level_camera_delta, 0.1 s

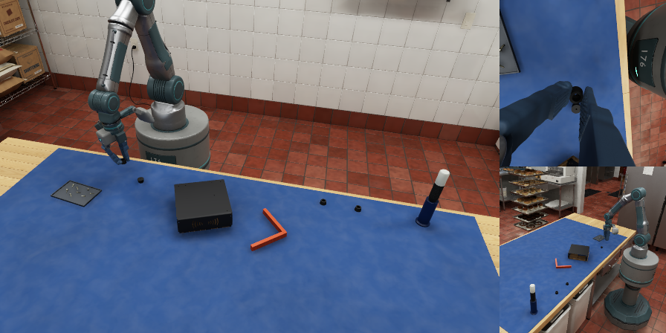R -448 798 1120, 8 99 10, 67 -13 73, 18. Base. Camera 884, 2 59 81, 100 -3 0

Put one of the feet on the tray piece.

R542474477500500499496 B500500500
